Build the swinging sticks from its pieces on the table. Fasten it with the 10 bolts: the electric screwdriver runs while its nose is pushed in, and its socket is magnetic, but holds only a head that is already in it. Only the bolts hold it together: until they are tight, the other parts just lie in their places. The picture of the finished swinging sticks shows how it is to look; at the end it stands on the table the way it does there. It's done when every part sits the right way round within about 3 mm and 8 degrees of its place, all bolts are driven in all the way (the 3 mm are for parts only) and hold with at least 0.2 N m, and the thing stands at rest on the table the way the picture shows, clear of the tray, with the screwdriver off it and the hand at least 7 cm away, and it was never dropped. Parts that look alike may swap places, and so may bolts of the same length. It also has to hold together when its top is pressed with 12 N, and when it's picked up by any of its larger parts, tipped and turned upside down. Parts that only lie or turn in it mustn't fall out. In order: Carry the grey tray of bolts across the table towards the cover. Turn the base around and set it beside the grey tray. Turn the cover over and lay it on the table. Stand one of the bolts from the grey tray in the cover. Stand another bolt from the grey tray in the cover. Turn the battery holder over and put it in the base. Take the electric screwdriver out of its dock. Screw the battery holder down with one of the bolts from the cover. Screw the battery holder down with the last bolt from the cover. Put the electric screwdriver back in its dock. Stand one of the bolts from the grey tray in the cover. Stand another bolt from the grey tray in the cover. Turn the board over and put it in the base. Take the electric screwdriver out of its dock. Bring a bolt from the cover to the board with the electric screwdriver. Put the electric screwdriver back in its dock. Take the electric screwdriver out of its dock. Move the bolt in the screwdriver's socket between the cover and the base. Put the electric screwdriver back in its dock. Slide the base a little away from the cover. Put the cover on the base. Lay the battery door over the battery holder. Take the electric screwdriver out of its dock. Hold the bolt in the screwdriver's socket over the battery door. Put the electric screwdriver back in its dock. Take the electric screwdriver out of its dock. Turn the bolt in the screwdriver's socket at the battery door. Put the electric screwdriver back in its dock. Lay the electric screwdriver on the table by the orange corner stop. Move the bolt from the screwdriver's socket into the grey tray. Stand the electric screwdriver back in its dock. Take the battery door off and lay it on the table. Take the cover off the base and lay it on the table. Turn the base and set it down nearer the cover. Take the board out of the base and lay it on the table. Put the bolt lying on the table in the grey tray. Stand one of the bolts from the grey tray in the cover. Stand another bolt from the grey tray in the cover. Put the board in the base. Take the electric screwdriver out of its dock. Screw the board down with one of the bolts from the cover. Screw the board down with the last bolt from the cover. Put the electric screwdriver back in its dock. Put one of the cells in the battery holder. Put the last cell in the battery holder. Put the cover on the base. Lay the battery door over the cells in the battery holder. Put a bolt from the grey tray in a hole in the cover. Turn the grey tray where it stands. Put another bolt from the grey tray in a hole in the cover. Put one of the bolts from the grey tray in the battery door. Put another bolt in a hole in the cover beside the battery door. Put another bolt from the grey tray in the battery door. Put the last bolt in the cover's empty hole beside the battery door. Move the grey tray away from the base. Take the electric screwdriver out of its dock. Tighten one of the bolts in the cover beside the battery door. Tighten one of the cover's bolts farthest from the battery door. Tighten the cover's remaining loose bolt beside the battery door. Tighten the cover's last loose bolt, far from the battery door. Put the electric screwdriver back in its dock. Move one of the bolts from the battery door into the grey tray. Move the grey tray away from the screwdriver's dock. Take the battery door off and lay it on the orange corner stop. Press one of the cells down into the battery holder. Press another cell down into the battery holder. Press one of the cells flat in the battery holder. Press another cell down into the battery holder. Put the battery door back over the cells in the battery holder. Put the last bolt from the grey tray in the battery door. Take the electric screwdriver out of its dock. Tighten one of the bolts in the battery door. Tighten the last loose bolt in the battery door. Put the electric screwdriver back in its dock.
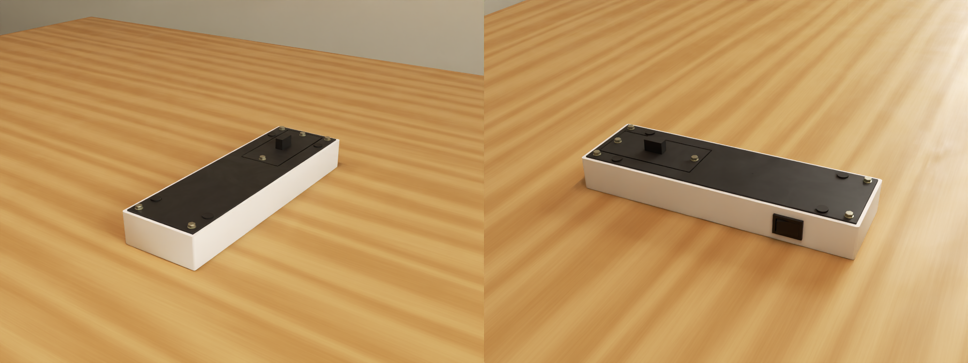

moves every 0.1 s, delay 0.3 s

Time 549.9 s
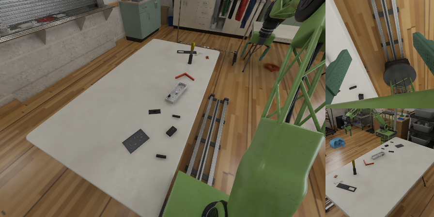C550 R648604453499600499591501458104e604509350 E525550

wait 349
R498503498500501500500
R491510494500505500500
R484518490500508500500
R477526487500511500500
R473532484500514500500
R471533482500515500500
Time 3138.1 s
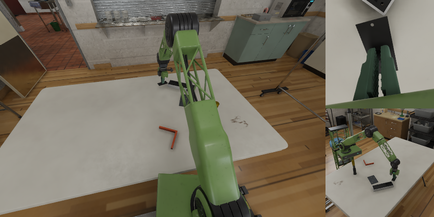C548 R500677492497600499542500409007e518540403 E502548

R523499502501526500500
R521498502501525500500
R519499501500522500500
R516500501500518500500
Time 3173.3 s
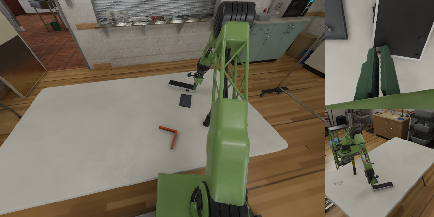C548 R569681473487599497497503600007e568531399 E502548

R500482500500499500500
R498476498501495500500
R493482495502486499500
R489489492503479499500
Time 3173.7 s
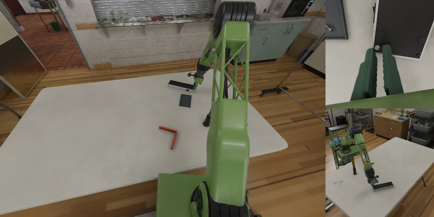C548 R569680473487599497497503600011e568531399 E502548

R488493489504474499500
R488494488504472498540
R487495488504472497540
R486496488503472498540
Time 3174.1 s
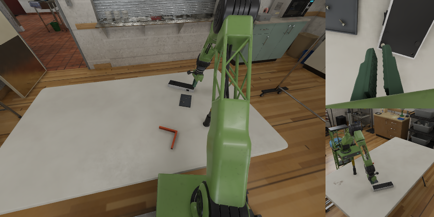C548 R566672471489599498477500597011e565525394 E502548

R487495489503472498540
R487494489502472498540
R486494489502472497533
R487496490502473497532
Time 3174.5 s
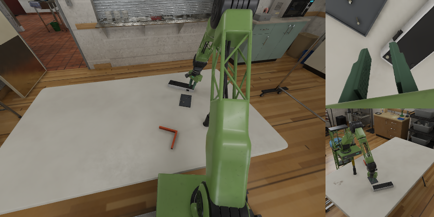C548 R561670466493600500438496578038e559519391 E502548

R488495491501475498500
R490496492501479498509
R492497494501485499500
R495498496500491499500
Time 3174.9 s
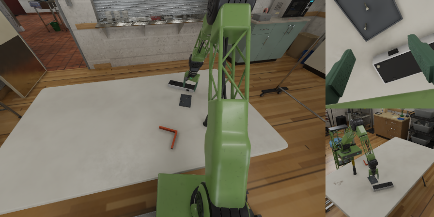C548 R555668461497600502411497545095e554515387 E502548

R498499498500496499500
R499500500500499500500
hold
hold
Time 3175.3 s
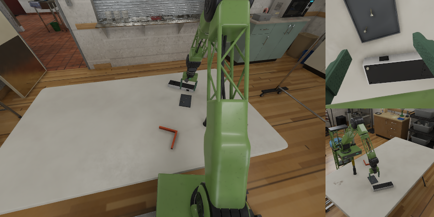C548 R552666458499600503402498521104e550513385 E502548

hold
hold
hold
hold
hold
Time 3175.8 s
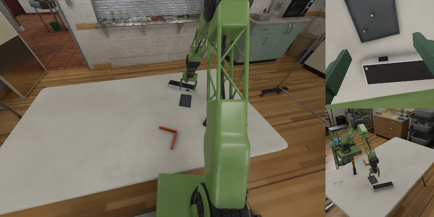C548 R551666458499600503402499521104e550513385 E502548

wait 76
R499502497
R498509491
R497517484
R497524478
R497526475499500499500
R497523479
R497518485
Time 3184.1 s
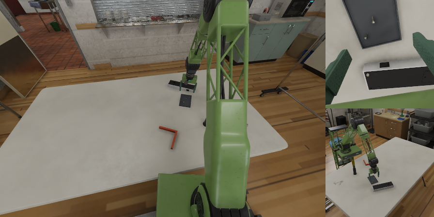C548 R551670454499600503402499521104e550513385 E502548

R498513490
R499510495
R500509499
R500509499
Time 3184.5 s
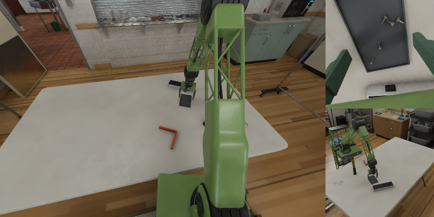C548 R549680445500600502402500521104e549516388 E502548

R500507499
R500504500
R500502500
hold
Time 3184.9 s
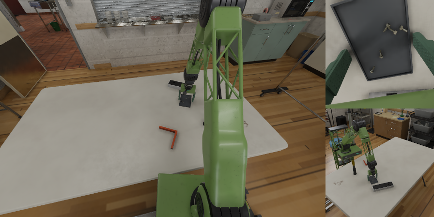C548 R549685444500600502402500521104e548518390 E502548

R500500500500500500484
hold
hold
hold
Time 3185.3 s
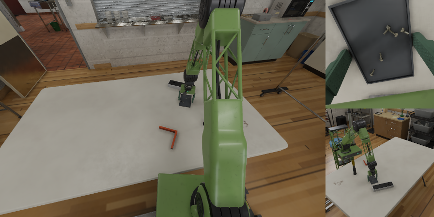C548 R549686444500600502402500521104e548519391 E502548

hold
hold
R500500500500500500490
hold
hold
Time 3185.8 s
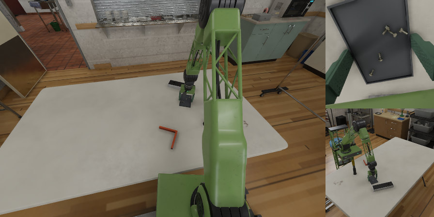C548 R549686444500600502402500521096e548519391 E502548

hold
hold
hold
hold
hold
